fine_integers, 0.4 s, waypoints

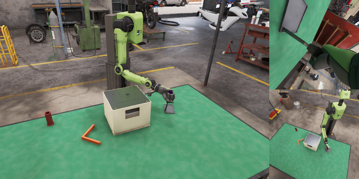R 614 -314 146, 74 -65 -14, 64 76 -14, 0, tips 35 64 102, 20 38 67, 5 37 67, -9 34 61. Base. Camera 996 -1342 846, -49 72 -49, 83 56 1
61436,-31383,14607,5009,16833,-6356,0,3510,6406,10233,2025,3814,6720,546,3678,6682,-945,3400,6133,0,0,0

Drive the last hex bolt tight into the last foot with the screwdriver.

61452,-31180,14949,4963,16851,-6363,0,3406,6485,10171,2091,4687,5698,513,4467,6168,-1038,4352,5452,3,0,2
